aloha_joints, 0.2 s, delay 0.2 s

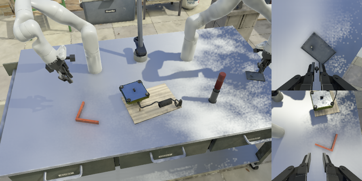R joints -88 45 -87 104 25 76 85, 360 -457 241, -1 35 -94, 100 0 -1, 31. L joints -24 43 48 102 -45 51 -108, 356 710 85, 7 2 -100, -35 94 -1, 10. Camera 1248 -285 1064, -66 13 -74, 20 98 0
[-0.421, 0.759, 0.831, 1.787, -0.785, 0.895, -1.882, 0.12, -1.536, 0.777, -1.520, 1.814, 0.438, 1.324, 1.485, 0.37]

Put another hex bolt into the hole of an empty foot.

[-0.394, 0.676, 0.791, 1.810, -0.683, 0.902, -1.684, 0.07, -1.537, 0.777, -1.520, 1.814, 0.438, 1.323, 1.485, 0.37]
